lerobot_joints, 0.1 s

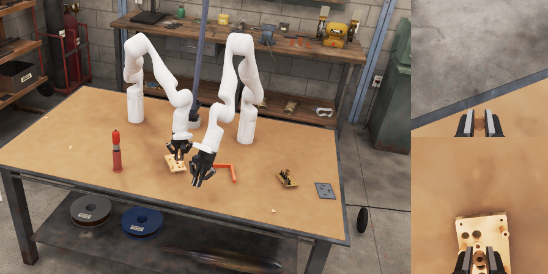R joints 27 50 -32 82 30 57 141, 448 55 79, -1 0 -100, 46 -89 0, 15. L joints 16 37 10 101 -42 16 49, 662 199 120, 47 -17 -87, -34 -94 0, 12. Camera 1915 461 1125, -84 -16 -52, -23 97 8
{"right_j1.pos": 27.1, "right_j2.pos": 50.4, "right_j3.pos": -32.5, "right_j4.pos": 81.5, "right_j5.pos": 29.6, "right_j6.pos": 56.9, "right_j7.pos": 140.7, "right_grip.pos": 17, "left_j1.pos": 16.0, "left_j2.pos": 37.1, "left_j3.pos": 9.6, "left_j4.pos": 101.4, "left_j5.pos": -42.5, "left_j6.pos": 16.0, "left_j7.pos": 48.7, "left_grip.pos": 14}

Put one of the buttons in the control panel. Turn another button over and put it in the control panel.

{"right_j1.pos": 27.4, "right_j2.pos": 51.1, "right_j3.pos": -32.4, "right_j4.pos": 81.5, "right_j5.pos": 30.0, "right_j6.pos": 55.9, "right_j7.pos": 140.6, "right_grip.pos": 9, "left_j1.pos": 15.8, "left_j2.pos": 37.1, "left_j3.pos": 9.4, "left_j4.pos": 101.4, "left_j5.pos": -42.6, "left_j6.pos": 15.9, "left_j7.pos": 48.9, "left_grip.pos": 8}
